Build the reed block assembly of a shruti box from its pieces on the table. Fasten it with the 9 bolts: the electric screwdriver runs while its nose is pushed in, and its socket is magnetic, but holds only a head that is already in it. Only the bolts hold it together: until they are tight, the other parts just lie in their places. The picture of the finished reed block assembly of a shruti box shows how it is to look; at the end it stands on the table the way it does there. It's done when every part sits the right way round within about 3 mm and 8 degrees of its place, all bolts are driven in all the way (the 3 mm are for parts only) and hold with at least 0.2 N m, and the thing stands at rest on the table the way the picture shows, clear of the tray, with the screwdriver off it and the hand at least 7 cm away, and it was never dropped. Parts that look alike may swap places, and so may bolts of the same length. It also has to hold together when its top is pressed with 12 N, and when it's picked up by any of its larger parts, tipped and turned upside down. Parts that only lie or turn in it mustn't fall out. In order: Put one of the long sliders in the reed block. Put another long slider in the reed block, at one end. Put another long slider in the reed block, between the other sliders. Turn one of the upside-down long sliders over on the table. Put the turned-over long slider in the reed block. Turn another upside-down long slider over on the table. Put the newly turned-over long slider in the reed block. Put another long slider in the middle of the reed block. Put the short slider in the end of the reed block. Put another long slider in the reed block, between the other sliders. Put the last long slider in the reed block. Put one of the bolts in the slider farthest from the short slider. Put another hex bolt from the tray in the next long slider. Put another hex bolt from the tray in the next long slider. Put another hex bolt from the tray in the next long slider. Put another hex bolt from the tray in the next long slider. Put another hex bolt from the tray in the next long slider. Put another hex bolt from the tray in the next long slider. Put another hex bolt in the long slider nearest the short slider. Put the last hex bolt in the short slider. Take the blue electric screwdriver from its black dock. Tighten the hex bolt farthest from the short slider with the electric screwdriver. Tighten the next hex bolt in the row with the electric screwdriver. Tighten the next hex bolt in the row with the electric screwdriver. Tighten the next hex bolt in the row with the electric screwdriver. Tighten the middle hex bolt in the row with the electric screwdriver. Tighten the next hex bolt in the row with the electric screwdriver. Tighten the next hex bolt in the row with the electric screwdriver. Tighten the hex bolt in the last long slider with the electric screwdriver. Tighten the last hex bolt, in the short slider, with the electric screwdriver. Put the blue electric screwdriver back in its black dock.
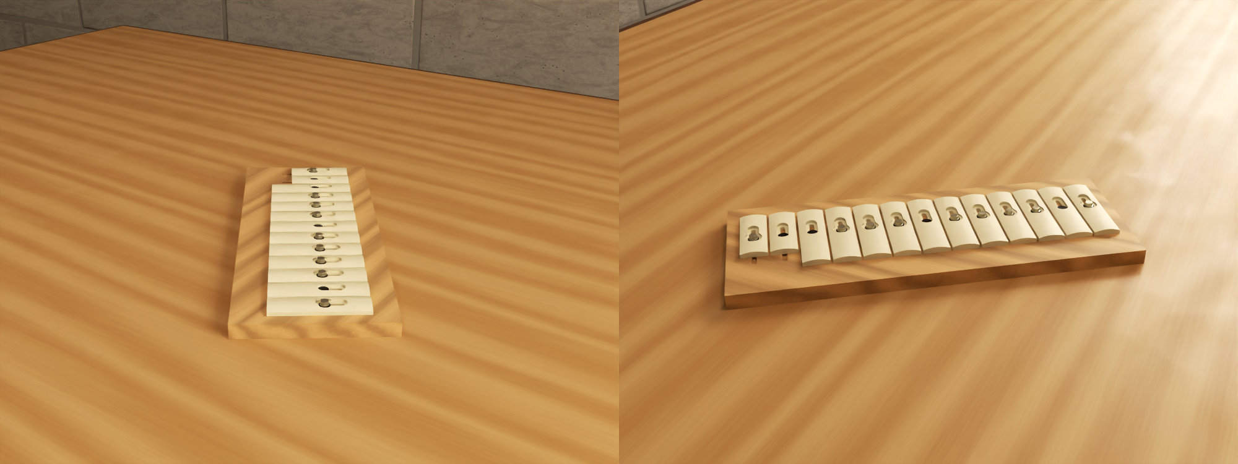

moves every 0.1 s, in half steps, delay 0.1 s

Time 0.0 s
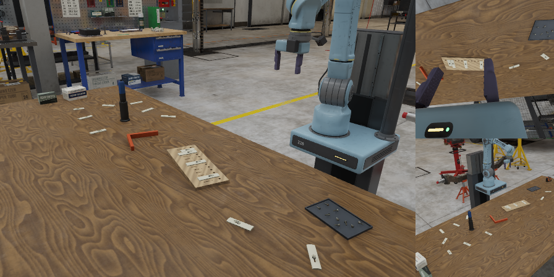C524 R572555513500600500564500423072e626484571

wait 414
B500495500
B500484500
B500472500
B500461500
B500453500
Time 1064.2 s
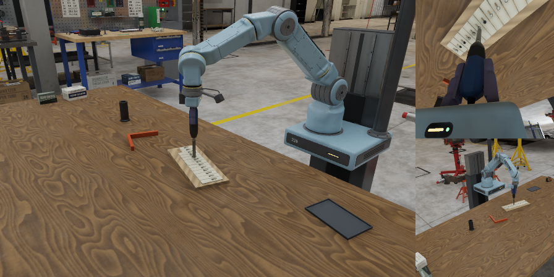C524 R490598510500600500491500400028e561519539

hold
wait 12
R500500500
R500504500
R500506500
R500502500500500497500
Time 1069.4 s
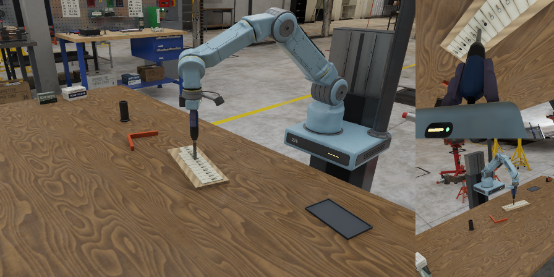C524 R490600510501600500491500400028e560520539

hold
hold
hold
hold
R500510500
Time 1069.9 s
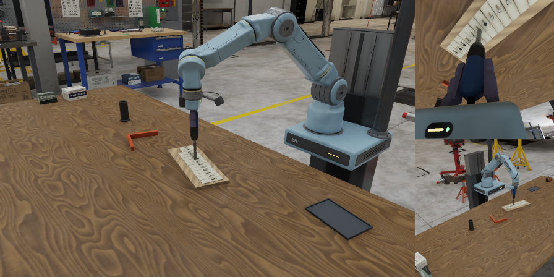C524 R490600510501600500491500400028e560521539

hold
hold
hold
hold
hold
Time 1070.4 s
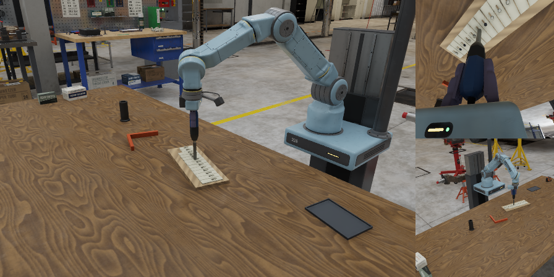C524 R490601510501600500491500400028e560521539

R500510500
hold
hold
hold
R500510500
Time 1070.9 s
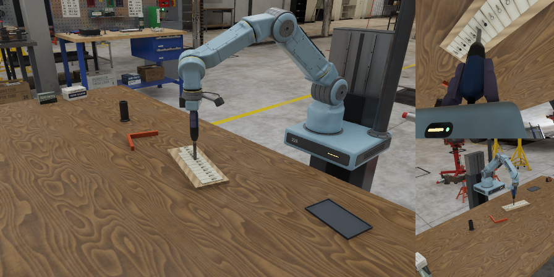C524 R490601510501600500491500400028e560521539

hold
hold
hold
R500510500
hold
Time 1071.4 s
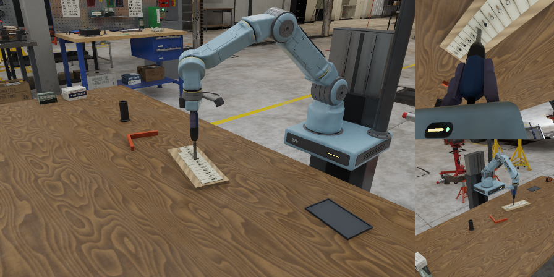C524 R490601510501600500491500400028e560521539

hold
hold
hold
hold
hold
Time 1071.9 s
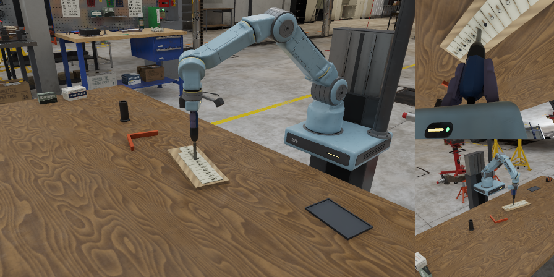C524 R490601510501600500491500400028e560521539

hold
hold
hold
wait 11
R500506500
R501502502
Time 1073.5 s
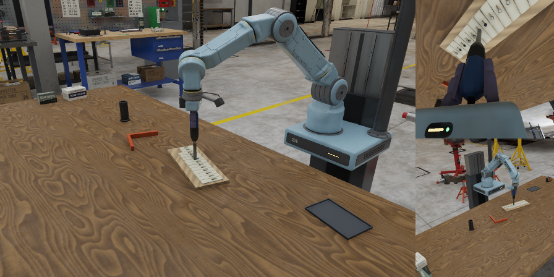C524 R490601510501600500491500400028e560521539

R503498500498500501500
R503498500
R501500504497500500500
R497500510493500498500
R495500514489500496500
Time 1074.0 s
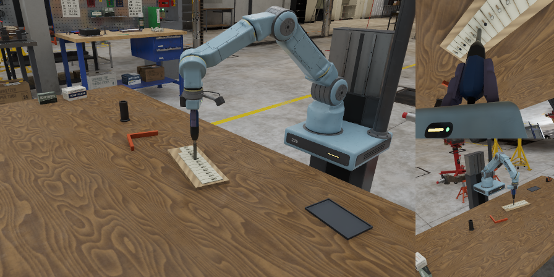C524 R490600510501600498491498400028e560520540

R494500512490500493500
R494500512491500494500
R494500512491500494500
R495500514489500496500
R495500514489502496500
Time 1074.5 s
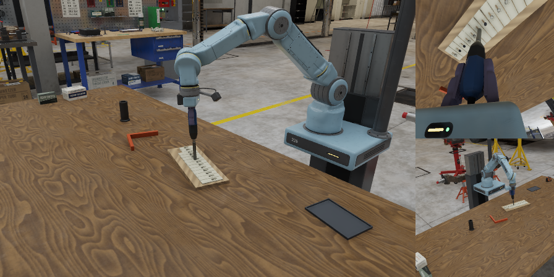C524 R488600514506599488491488401028e557519546

R495500514489502496500
R494502512491500494500
R494502512489500496500
R495502514489500496500
R495502514489500496500
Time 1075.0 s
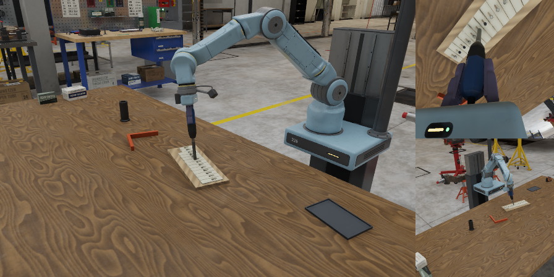C524 R487600517510597477489479403028e554520551

R494502512488500494500
R494502512488500494500
R494502512489500496500
R495504514489500496500
R494504512489500496500
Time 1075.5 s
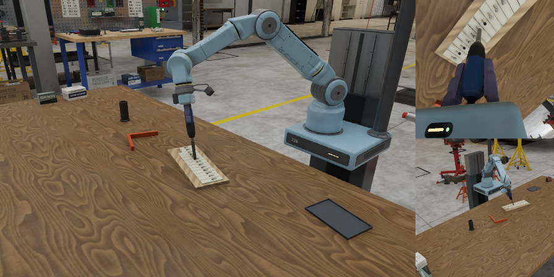C524 R485601521515593467488469406028e550521557

R494504512489500496500
R494504512491500494500
R496504511491500494500
R497502510492500496500
R499496506
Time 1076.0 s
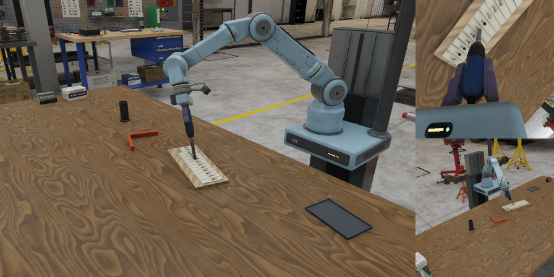C524 R484602524519589458486460409028e547524563

R501490502
R500486500
R499484498504500502500
R501482492511500504500
R504480485518500507500
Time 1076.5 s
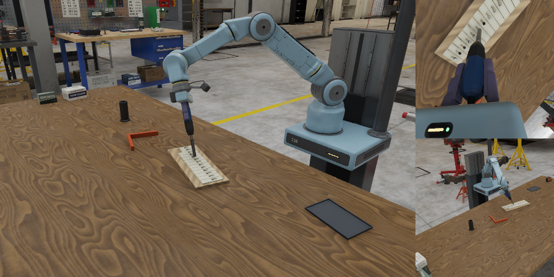C524 R484599524519589460487462409028e547524564

R503480480526500511500
R504482475531500515500
R506488471531500515500
R505494474531500515500
R505498479527500513500
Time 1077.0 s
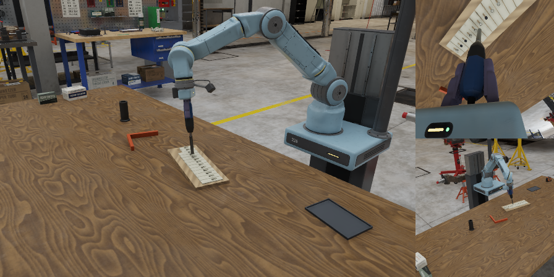C524 R485595518508598484490484402028e554520552

R504502482522500509500
R503504488518500507500
R503506490511498504500
R502502496504500502500
hold
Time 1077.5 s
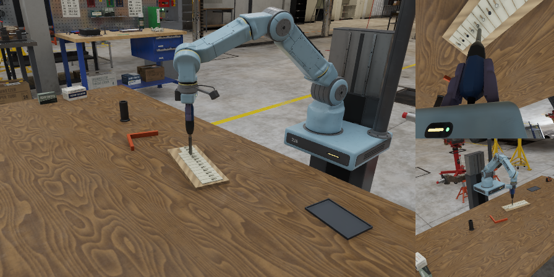C524 R486596514501600500491500400028e558520542

R500500500
hold
hold
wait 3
R500498500501500502500
hold
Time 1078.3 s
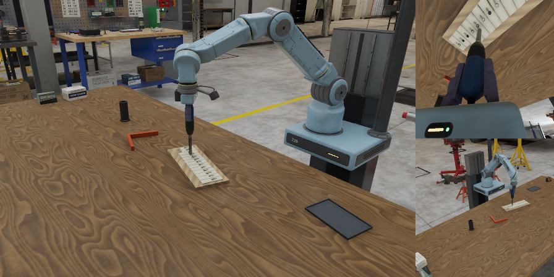C524 R486597514501600500490500400028e558520542

hold
R501498502
hold
hold
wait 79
R506500501
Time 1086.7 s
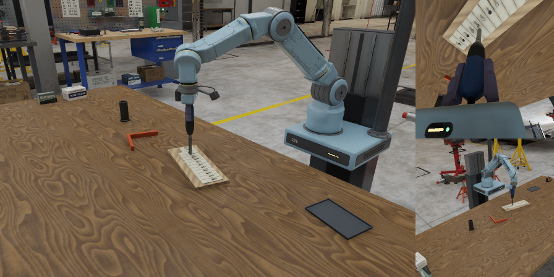C524 R486597514500600500490500400028e558520542

R508502501
R508502501
R507502502
hold
hold
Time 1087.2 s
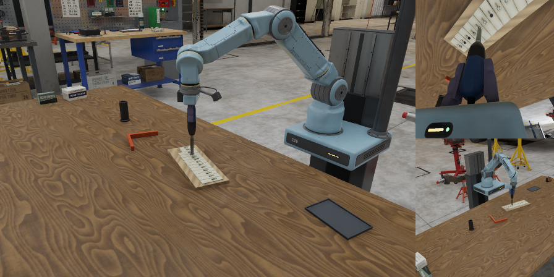C524 R488597514500600500491500400028e559519542

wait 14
R500500500
R500504500
R501506502
R502504503499500498500
hold
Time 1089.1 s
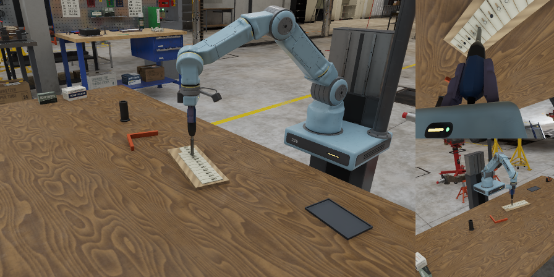C524 R488598515500600500490500400028e559519542

hold
hold
hold
hold
hold
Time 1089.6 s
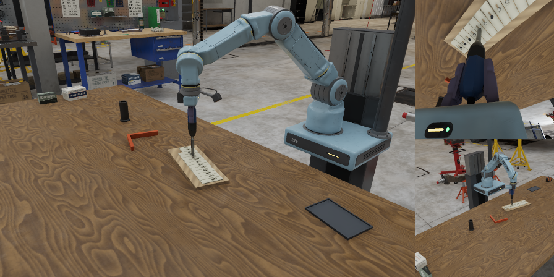C524 R488599515501600499490499400028e559519542

hold
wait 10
R500502500
R500506500
R501508502
R501510502
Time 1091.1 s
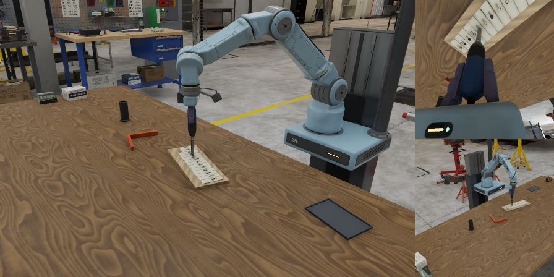C524 R488599515500600499491499400028e559519542

R500510500
R500512500
R503512500
hold
R500508500
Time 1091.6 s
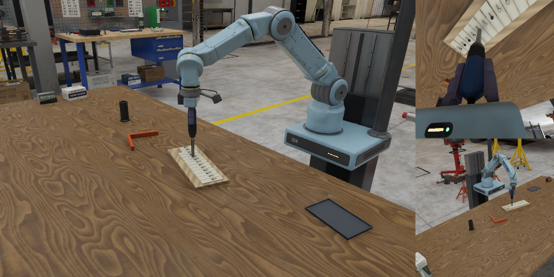C524 R488600515500600499491499400028e559519542

hold
hold
hold
R500510500
hold
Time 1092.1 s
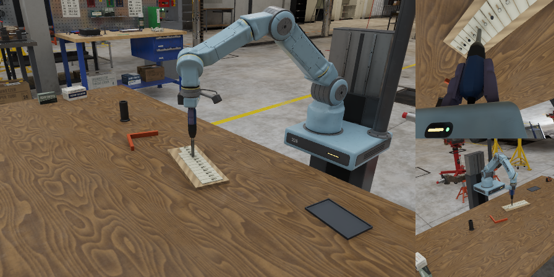C524 R488600515501600499491500400028e559520542

hold
hold
hold
hold
R501510502
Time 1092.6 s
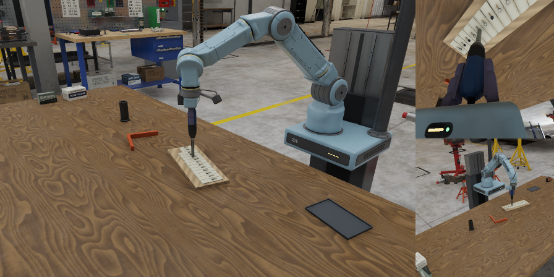C524 R488600515501600500491500400028e559520542

hold
hold
hold
hold
R498510501
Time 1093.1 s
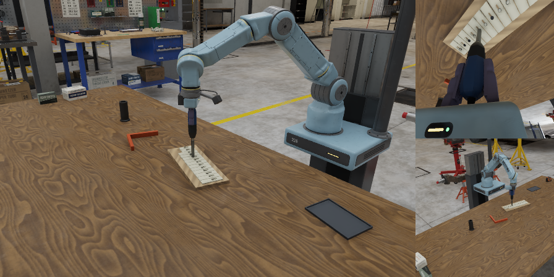C524 R488600515500600499491499400028e559519542

hold
hold
hold
hold
R500510500
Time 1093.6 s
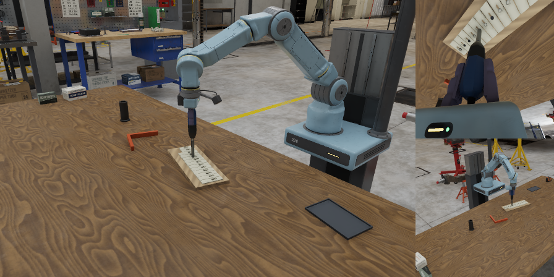C524 R488601515501600499491499400028e558520542

hold
hold
hold
hold
R501510502
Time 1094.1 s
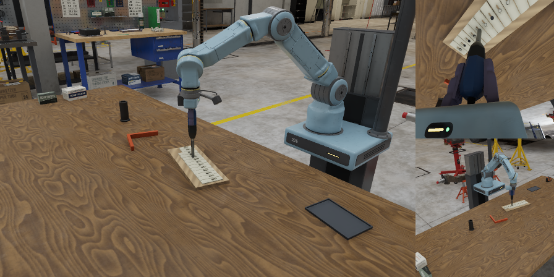C524 R488601515501600499491500400028e559520542

hold
hold
R498510501
hold
hold
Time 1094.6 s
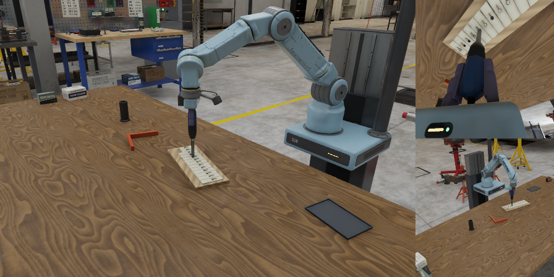C524 R488601515501600499491499400028e559520542

hold
hold
hold
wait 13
R500506500
R500502500
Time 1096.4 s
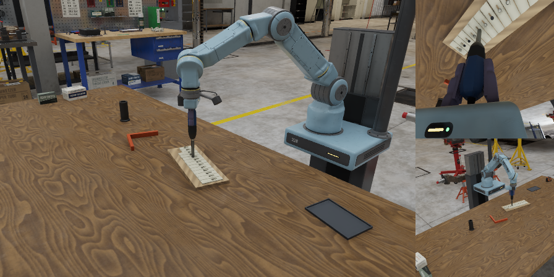C524 R488601515501600499491499400028e558520542

R500500500
R500500500
R500500503
R498500507494500499500
R497500512490500497500
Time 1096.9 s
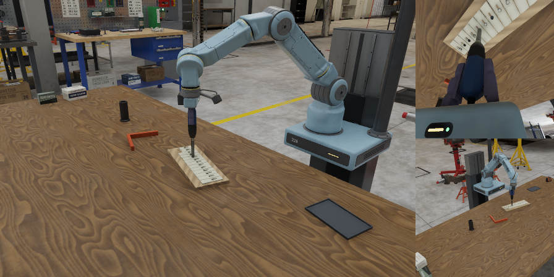C524 R488600515501600499491499400028e559520542

R495500514489500496500
R494500512491500494500
R494500512491500494500
R494500512491500494500
R495500514489500496500
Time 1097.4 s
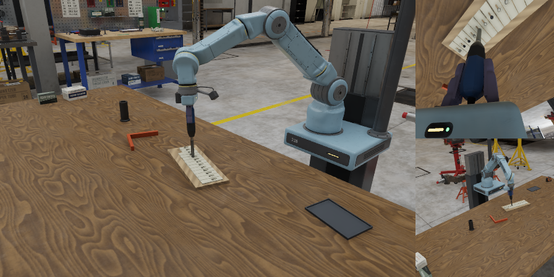C524 R486600518505599488490489401028e556519548

R495502514489500496500
R495502514489500496500
R494502512491500494500
R494502512489500496500
R495502514489502496500
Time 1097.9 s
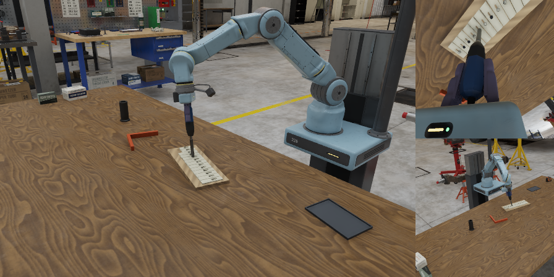C524 R485600522510597479490480403028e553520554

R493502515488500494500
R492502513489500496500
R494502512489500496500
R494504512489500496500
R494504512489500496500
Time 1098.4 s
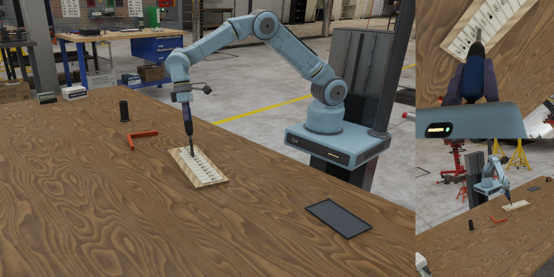C524 R483601525515594468489470405028e549522560

R495504514489500496500
R496504511489500496500
R496504511491500494500
R496504511492500496500
R498500507493500498500
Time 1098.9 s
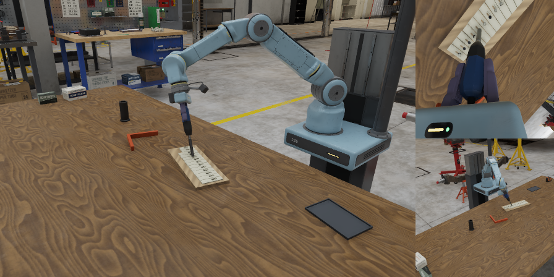C524 R482602529519589459487461409028e546525566

R500494503
R500486500
R500482497503500500500
R501482494510500503500
R502482489515500507500
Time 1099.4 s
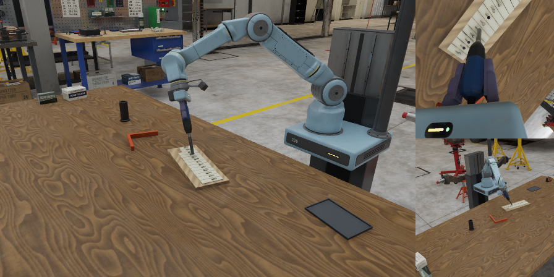C524 R481600529519589459487461409028e546525567

R504480482523500511500
R503482478529500513500
R507486472532500513500
R505492474531500515500
R507496475529500513500
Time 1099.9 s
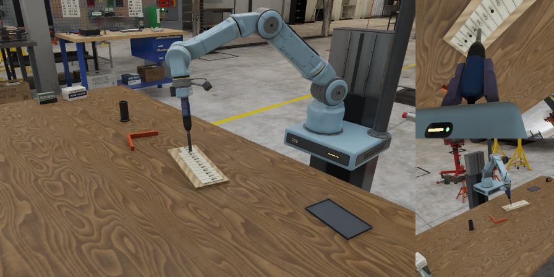C524 R483596523509598481490482402028e552520556

R505500479526500511500
R504504485519500509500
R503506490512500506500
R501504494
R500500497503500500500
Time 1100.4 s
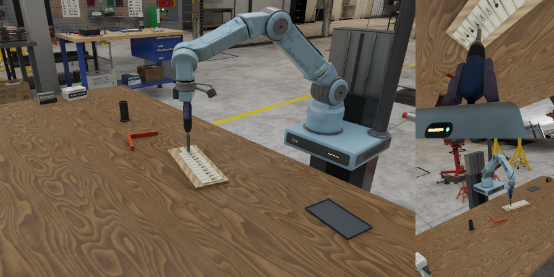C524 R484597519500600499491499400028e557520545

R500498500
hold
hold
hold
hold
hold
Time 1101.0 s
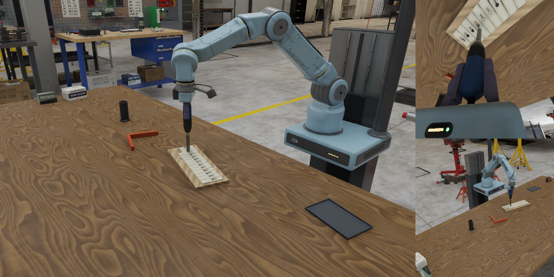C524 R484597519500600500491500400028e557520545

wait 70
R504500499
R508502501
R511502502
R508500501
R506500501
hold
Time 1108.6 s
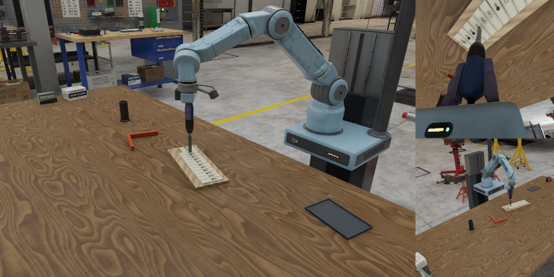C524 R485597519500600500491500400028e558519545

hold
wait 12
R500498497501500502500
hold
hold
hold
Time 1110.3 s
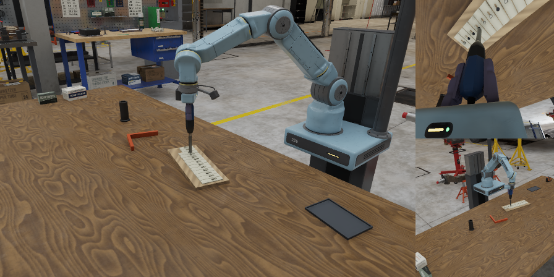C524 R486597519500600500491500400028e558519544

hold
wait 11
R500502500
R500506500
hold
R500502503500500497500
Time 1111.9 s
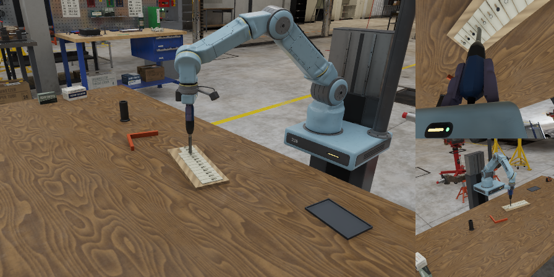C524 R486598519500600500491500400028e558519544

hold
hold
hold
hold
hold
